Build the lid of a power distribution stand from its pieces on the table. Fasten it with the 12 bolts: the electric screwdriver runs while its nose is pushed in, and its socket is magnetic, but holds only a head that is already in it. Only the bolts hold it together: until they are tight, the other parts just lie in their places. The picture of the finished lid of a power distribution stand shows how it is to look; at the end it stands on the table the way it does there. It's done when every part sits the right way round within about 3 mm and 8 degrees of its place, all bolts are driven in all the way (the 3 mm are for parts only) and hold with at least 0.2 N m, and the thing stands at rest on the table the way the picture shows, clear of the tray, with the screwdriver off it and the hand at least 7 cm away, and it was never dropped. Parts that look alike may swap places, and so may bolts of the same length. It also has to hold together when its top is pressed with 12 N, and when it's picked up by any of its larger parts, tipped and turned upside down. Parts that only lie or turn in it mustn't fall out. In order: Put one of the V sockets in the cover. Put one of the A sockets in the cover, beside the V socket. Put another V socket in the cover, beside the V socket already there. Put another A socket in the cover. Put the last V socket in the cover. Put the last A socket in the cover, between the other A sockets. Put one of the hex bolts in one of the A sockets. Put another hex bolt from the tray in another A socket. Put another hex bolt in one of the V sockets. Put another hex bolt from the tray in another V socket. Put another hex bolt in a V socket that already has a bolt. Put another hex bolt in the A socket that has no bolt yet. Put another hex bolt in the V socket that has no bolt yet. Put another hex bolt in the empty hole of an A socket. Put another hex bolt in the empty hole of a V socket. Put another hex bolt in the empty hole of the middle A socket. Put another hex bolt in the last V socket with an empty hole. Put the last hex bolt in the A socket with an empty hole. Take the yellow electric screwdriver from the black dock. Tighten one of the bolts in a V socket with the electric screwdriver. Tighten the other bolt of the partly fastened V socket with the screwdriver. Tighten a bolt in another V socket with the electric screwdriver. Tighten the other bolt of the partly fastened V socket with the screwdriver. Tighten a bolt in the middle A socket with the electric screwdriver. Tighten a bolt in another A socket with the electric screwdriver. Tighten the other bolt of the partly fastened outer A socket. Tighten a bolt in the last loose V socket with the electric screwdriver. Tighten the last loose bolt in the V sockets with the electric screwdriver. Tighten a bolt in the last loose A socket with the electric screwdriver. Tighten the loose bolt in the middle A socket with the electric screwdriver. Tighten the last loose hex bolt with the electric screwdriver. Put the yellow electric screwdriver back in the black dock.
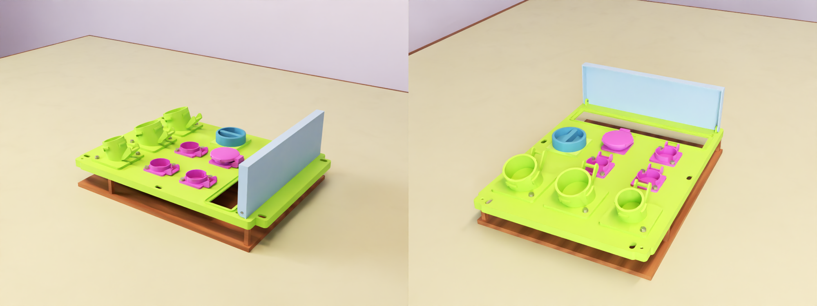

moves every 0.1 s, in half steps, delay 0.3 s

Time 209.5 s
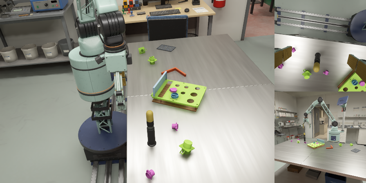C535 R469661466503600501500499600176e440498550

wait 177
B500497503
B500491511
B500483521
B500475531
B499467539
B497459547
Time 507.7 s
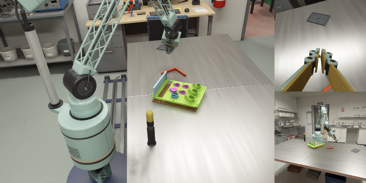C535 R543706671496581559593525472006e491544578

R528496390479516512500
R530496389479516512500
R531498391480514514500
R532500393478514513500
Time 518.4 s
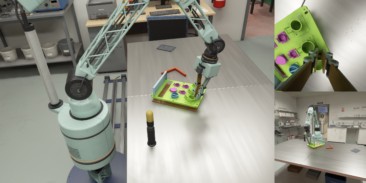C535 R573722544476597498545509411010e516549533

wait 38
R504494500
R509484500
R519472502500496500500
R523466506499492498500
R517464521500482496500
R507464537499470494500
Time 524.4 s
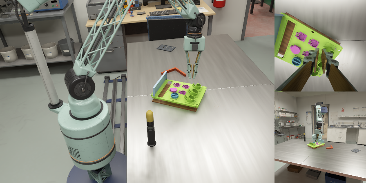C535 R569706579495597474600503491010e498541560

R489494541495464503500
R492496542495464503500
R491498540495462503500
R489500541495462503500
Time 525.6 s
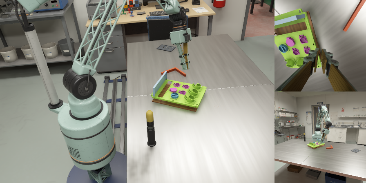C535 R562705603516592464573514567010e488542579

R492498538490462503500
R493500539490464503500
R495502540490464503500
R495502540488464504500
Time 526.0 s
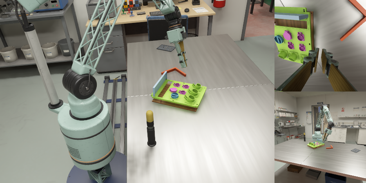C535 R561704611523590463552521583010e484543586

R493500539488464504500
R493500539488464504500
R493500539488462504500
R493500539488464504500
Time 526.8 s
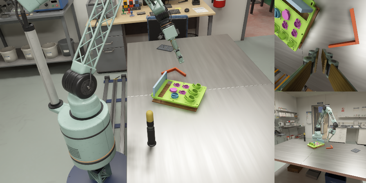C535 R559704626538585464502538592010e478546597

R495502540486466503500
R494504541486466503500
R493502539486466503500
R495502540486466503500
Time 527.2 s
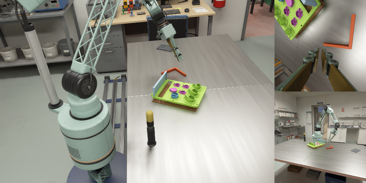C535 R558704634545583466478547585010e474547602

R495500540485466501500
R496500538485466501500
R495500538485468501500
R496502538485468501500
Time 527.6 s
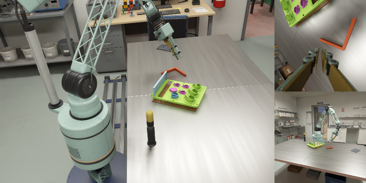C535 R558705643551580468457555572010e471549607

R495504538485468501500
R495502538485470501500
R495502536485470501500
R497502535485470501500
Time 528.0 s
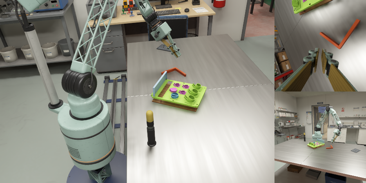C535 R557705651557577472442562553010e468551612

R497502535487470500500
R496502538487472500500
R497504535484474499500
R497504535484474499500
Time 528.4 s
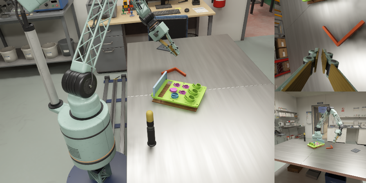C535 R557705659562575476432566531010e466553616

R497504535486474498500
R497500535486474498500
R497502535486474498500
R497502530487478500500
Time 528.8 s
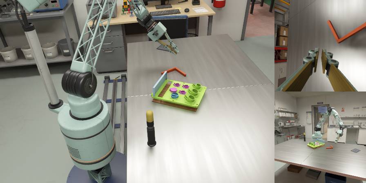C535 R556706666566572479428568510010e464556620

R498502519493486499500
R499502507497494499500
hold
hold
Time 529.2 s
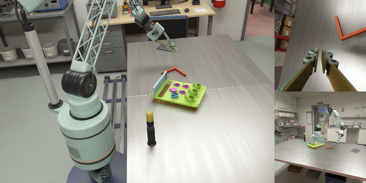C535 R556706673569570483428569491010e462558623

hold
R501500506498496501500
R500500518491488500500
R498502528487480500500
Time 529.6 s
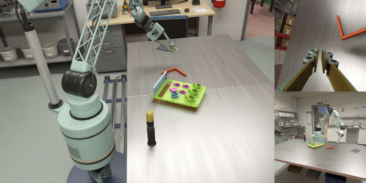C535 R556706674570570484428569490010e462558623

R496504533486478498500
R497504535485476496500
R496506542482472495500
R496506546479470497500
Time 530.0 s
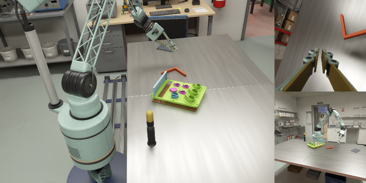C535 R556706678571569486430568478010e461559625

R496506551478468495500
R496508551478468495500
R494510552478468495500
R497508553479468495500
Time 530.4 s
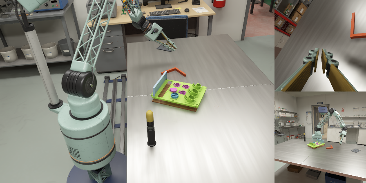C535 R555707687574566490437564455010e459562629

R499508552479468493500
R499506552479468493500
R499508556479468493500
R498508559479468493500
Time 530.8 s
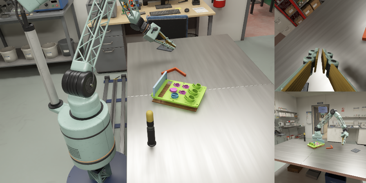C535 R554709698578563496452556433010e458567634

R499510561478468491500
R499508561478470491500
R497510562478470491500
R498514563477470489500
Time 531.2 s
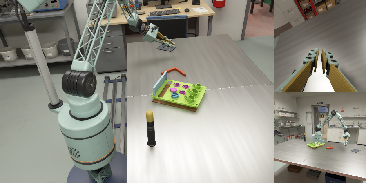C535 R554711711581559503471544415010e456572638

R499516565479468488500
R501522569479468488500
R500524572478470487500
R498532572478472487500
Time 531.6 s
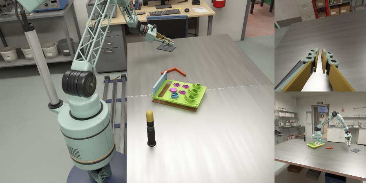C535 R554713724583555509492529405010e455578644

R500538567480472487500
R501540551483476488500
R502542530487482493500
R500540513494490496500
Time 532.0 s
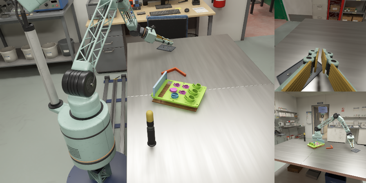C535 R553719739585551516512511401010e455588651

R502528504499494498500
R500520500
R500510500
R500510500
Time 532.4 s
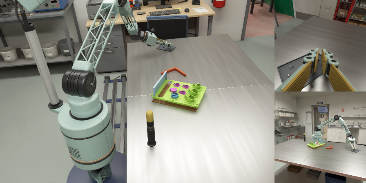C535 R553727745585549520522502402010e456597655

R500508500
R500508500
R500506500
hold
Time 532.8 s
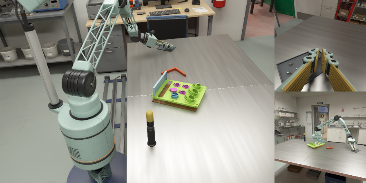C535 R553730745585548521523502403010e456599656

R500504500
hold
hold
hold
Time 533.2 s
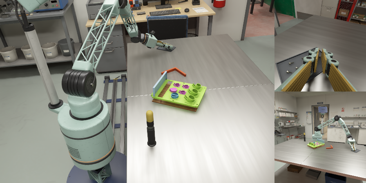C535 R553731745585548521523502403010e457600657

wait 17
R502500499500500500495
R502500499500500500495
R500500500500500500490
hold
hold
hold
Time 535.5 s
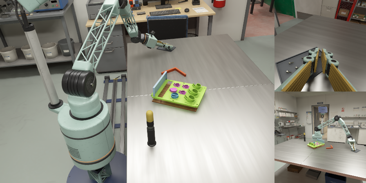C535 R554731745585548521523502403008e457600657

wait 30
R502494499
R501486497
R501474488499500503500
R501468475497502504500
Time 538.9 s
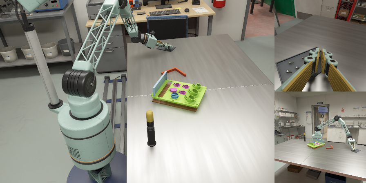C535 R553731745585548521523502403006e457600657

R503468443496502509500
R505472415495502513500
R505476397493504517500
R501482394490504521500
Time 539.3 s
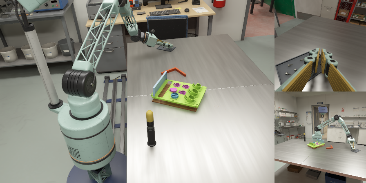C535 R554727742585549521523502403006e457595654

R502486392488506521500
R504486391488506521500
R503486389487508524500
R503484389486508525500
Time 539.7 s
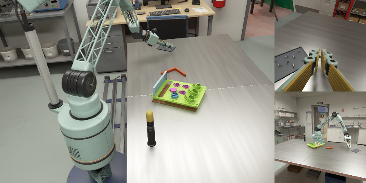C535 R554722723579558519523501403006e460579643

R505486388486506525500
R506488390487506527500
R506490390487506527500
R504490391487506527500
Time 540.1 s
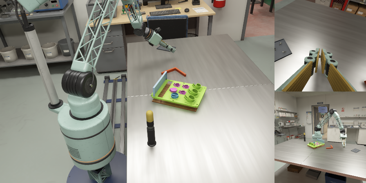C535 R555719701571569513521497402006e463564629

R504494391487506527500
R502494392487506527500
R503494394487506527500
R503492394487506527500
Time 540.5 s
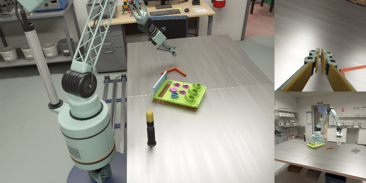C535 R555716678558581506519493402006e468553614

R503492394487506527500
R500492393487506527500
R499494394487504527500
R500494393486504525500
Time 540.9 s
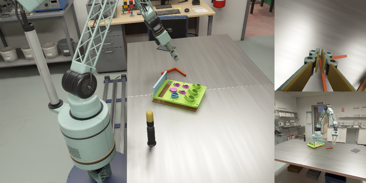C535 R556715656544590498518489402006e473545600

R500492393487504524500
R501492390487506524500
R503492389487504524500
R503492389488504521500
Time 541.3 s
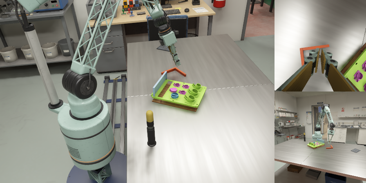C535 R556714634528596490518484403006e478541588

R503494389487504520500
R503496394488504517500
R503502403490504516500
R501508417491502513500
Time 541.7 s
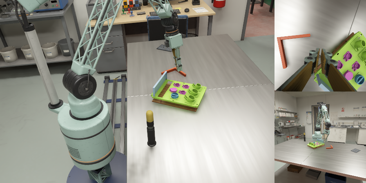C535 R556712611513598484519481404006e483538577

R501522448
R500532478
R500530496
R500520500497500499500
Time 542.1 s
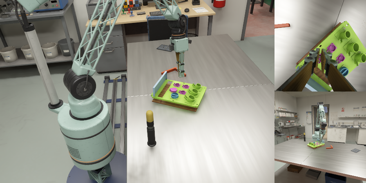C535 R556712591501598479519479404006e488537567

R498512501
R498512501
R498510501
R500508500
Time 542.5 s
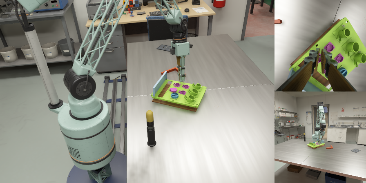C535 R556718588500597476520477405006e492540569

R500506500
hold
hold
hold
